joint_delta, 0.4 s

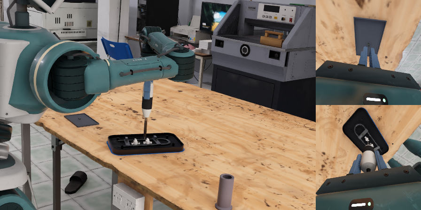R joints 94 17 -85 85 -86 97 -61, 479 -28 199, 0 1 -100, -77 -64 -1, 37. L joints 45 58 -45 110 63 -104 114, 428 333 73, 4 13 -99, -96 27 -1, 8. Torso joints 330. Base. Camera -485 -1133 592, 65 71 -28, 75 -66 6

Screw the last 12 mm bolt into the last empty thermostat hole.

R501500501501501501501463 L472494505455467500627501 B500500500
